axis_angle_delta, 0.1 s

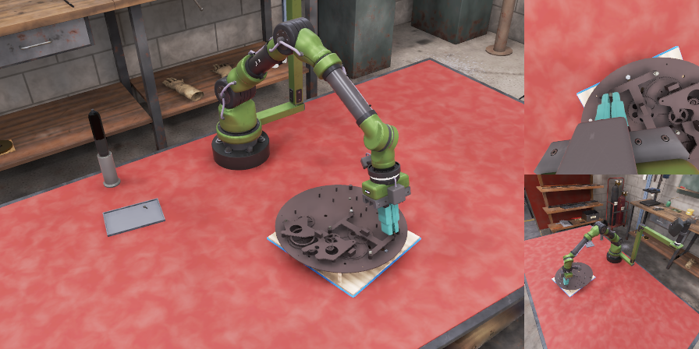R 548 94 69, 25 0 -97, -3 -100 -1, 6. Camera 1238 -579 917, -72 37 -59, 50 87 -6

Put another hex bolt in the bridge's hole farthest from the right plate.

position: 0.0 0.0 0.0; gripper: 0.0
